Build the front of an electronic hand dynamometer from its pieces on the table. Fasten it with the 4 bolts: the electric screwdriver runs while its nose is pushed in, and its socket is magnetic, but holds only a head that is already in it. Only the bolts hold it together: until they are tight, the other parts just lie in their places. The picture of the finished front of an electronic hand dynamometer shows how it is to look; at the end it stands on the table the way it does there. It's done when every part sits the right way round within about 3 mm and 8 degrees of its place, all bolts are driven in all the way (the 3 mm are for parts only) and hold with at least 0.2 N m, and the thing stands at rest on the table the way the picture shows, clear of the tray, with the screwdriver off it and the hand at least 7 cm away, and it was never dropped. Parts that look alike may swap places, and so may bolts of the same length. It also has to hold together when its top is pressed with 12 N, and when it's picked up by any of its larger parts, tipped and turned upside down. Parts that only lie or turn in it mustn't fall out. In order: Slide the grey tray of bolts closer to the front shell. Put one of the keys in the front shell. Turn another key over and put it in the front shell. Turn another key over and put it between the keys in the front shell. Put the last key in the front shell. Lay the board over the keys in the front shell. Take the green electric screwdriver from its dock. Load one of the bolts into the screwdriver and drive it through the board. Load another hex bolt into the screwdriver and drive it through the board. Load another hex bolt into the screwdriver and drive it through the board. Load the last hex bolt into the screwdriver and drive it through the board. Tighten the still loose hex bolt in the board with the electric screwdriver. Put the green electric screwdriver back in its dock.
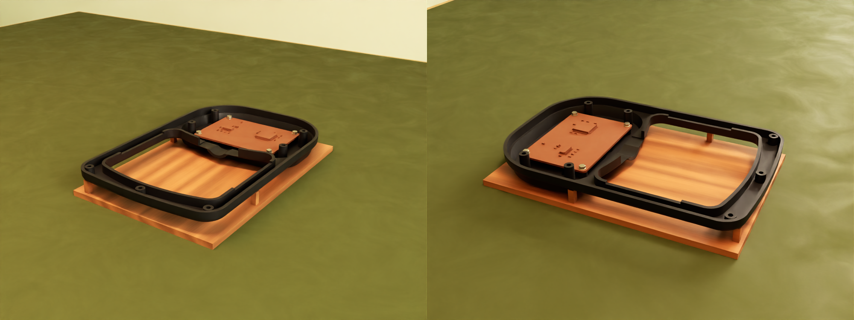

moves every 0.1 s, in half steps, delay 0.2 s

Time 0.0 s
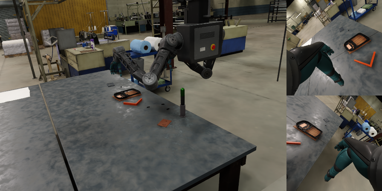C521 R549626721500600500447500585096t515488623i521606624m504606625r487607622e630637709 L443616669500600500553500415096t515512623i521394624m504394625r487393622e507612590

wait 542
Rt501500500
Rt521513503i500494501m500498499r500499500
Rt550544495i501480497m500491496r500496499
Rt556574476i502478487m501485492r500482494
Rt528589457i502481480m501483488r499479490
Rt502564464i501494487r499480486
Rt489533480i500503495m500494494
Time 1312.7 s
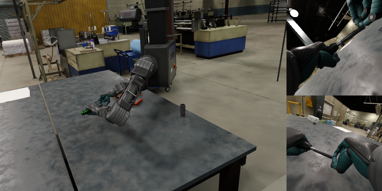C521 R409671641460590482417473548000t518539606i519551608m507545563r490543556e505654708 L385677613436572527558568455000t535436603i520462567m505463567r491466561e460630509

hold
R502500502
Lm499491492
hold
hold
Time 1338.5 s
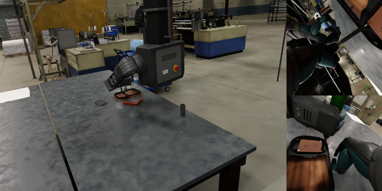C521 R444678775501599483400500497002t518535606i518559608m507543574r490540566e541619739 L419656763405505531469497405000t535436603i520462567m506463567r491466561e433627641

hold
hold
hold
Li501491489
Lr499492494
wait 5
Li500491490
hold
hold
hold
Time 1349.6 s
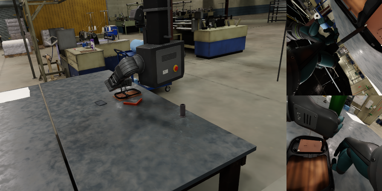C521 R444678775501599483400500497002t518535606i518559608m507543574r490540566e541619739 L419658763405505531469497405000t535436603i520462567m506463567r490466561e434628641

Lm500491492
hold
hold
Li501491489
L498500502
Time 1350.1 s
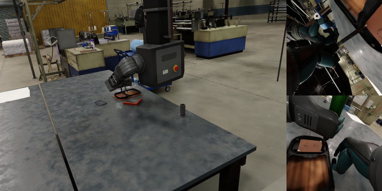C521 R444678775501599483400500497002t518535606i518559608m507543574r490540566e541619739 L419658763405505531469497405000t535436603i520462567m506463567r490466561e435627641

hold
hold
hold
L500498500r500492494
hold
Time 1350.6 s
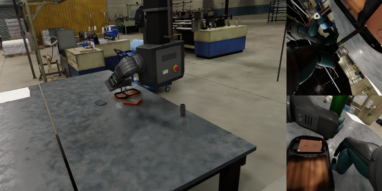C521 R444678775501599483400500497002t518535606i518559608m507543574r490540566e541619739 L419658763405505531469497405000t535436603i520462567m506463567r490466561e435627642

hold
hold
Li500491490
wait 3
Lr499493493
hold
Li501491490
hold
hold
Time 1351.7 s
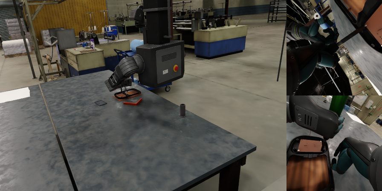C521 R444678775501599483400500497002t518535606i518559608m507543574r490540566e541619739 L419658763405505531469497405000t535436603i520462567m506463567r491466561e435628641

hold
hold
hold
Li502491490
hold
hold
Lm499490493
hold
hold
hold
Li501491490
hold
hold
Lm500490492
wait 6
Li500491490
hold
hold
Lm501490492
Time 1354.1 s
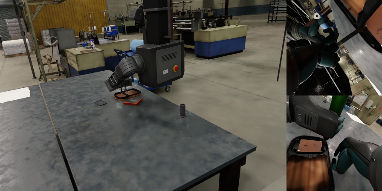C521 R444678775501599483400500497002t518535606i518559608m507543574r490540566e541619739 L419658763405505531469497405000t535436603i520462567m505463567r491466561e435627641

hold
hold
Li501491489
hold
hold
Lm499490492
hold
hold
Li502491490
hold
hold
hold
hold
hold
hold
Li501491490
Lr499492494
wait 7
Lm500490492
Li500491489
hold
Lr499493493
hold
hold
hold
L500502502i501491490r500493493
L500504500
L500506500
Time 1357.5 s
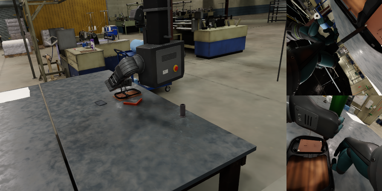C521 R444678775501599483400500497002t518535606i518559608m507543574r490540566e541619739 L419658763405505531469497405000t535436603i520462567m505463567r490466561e435628641

L500506500
Li502491489
L500508500
L500510500m501490492
L502510500
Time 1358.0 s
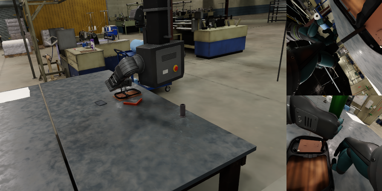C521 R443678776501599483400500497002t518535606i518559608m507543574r490540566e541619739 L419659763405505531469497405000t535436603i520462567m505463567r491466561e435628641

L502510498i501491490
L502510498
hold
Lm500490492
hold
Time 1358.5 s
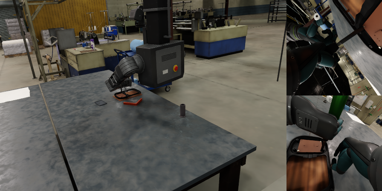C521 R443678776501599483400500497002t518535606i518559608m507543574r490540566e541619739 L419660763405506531468497405000t535436603i520462567m506463567r491466561e435628641

hold
hold
Lm499490493
hold
hold
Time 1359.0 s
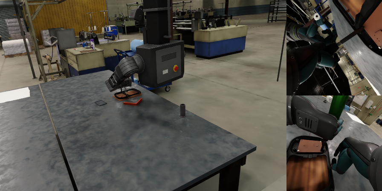C521 R443678776501599483400500497002t518535606i518559608m507543574r490540566e541619739 L419660763405506531468497405000t535436603i520462567m506463567r491466561e435628641

hold
hold
hold
hold
hold
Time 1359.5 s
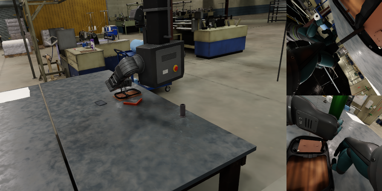C521 R443678776501599483400500497002t518535606i518559608m507543574r490540566e541619739 L419660763405506531468497405000t535436603i520462567m505463567r491466561e435628642

hold
hold
hold
hold
Lm501491492
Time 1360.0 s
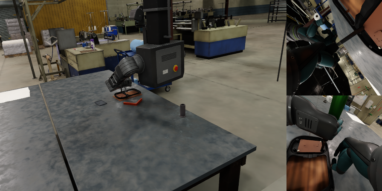C521 R443678776501599483400500497002t518535606i518559608m507543574r490540566e541619739 L419660763405506531468497405000t535436603i520462567m505463567r491466561e435628642

hold
hold
hold
hold
L502508498
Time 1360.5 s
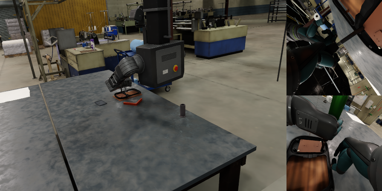C521 R443678776501599483400500497002t518535606i518559608m507543574r490540566e541619739 L419660763405506531468497405000t535436603i520462567m506463567r491466561e436628642

L502510498
Lm500490492
L502510498
L502510498
hold
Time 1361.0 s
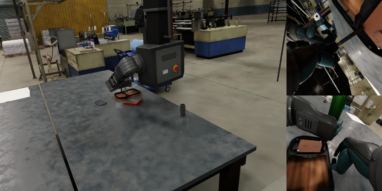C521 R443678776501599483400500497002t518535606i518559608m507543574r490540566e541619739 L419661763405506531468497405000t535436603i520462567m506463567r491466561e436628642

Lm499490493
hold
L502510498
hold
L502508498
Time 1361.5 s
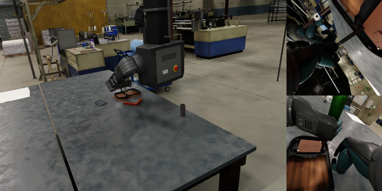C521 R443678776501599483400500497002t518535606i518559608m507543574r490540566e541619739 L419661763405506531468497405000t535436603i520462567m505463567r491466561e436628642

Lm500490493r499492494
hold
hold
hold
hold
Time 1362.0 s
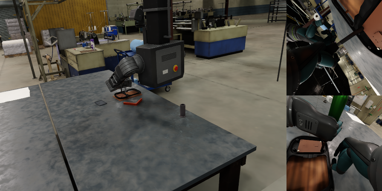C521 R443678776501599483400500497002t518535606i518559608m507543574r490540566e541619739 L419661763405506531469497405000t535436603i520462567m505463567r490466561e436628642

hold
Lm501490492
hold
hold
Li501491491
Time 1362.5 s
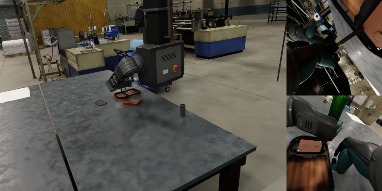C521 R443678776501599483400500497002t518535606i518559608m507543574r490540566e541619739 L419661763405506531468497405000t535436603i520462567m506463567r490466561e436628642

hold
Le545556476
hold
L502514494
hold
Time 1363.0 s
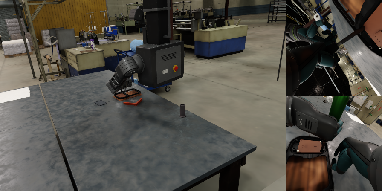C521 R443678776501599483400500497002t518535606i518559608m507543574r490540566e541619739 L418661764405506532468497405000t535436603i520462568m506463567r490466561e438632640

Lm500490493
L502502496
L502496498i501491490e490494502
L500498500502500500500
L496500502500500496500m499490492e488486505
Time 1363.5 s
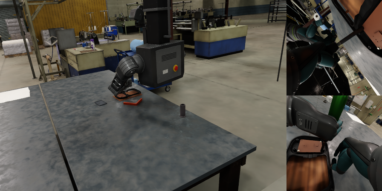C521 R443678776501599483400500497002t518535606i518559608m507543574r490540566e541619739 L419661763405506531469497405000t535436603i520462568m506463567r490466561e441635639

L486508505495500484500e484480507
L474514509493500474500e480472509
L469518511491500470500r500493493e479470511
L472520509490500467500e479470511
L474518509491500470500
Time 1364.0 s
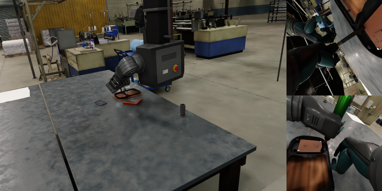C521 R444678776501599483400500497002t518535606i518559608m507543574r490540566e541619739 L416662764406516531468497405000t535436603i520462568m505463567r490466561e437631640

L480514505493500476500
L490506502497500486500
L496496500m500491492
L504484500502500502500
L508474500502500506500
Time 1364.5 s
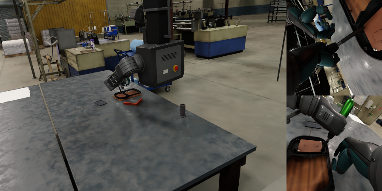C521 R443678776501599483400500497002t518535606i518559608m507543574r490540566e541619739 L410667766412538529467497405000t535436603i520462568m505463567r491466561e434626642

L514466497505500514500m500490492
L520462493507500522500
L526466491509500526500
L528470493509500526500
L524476493507500522500e502500502
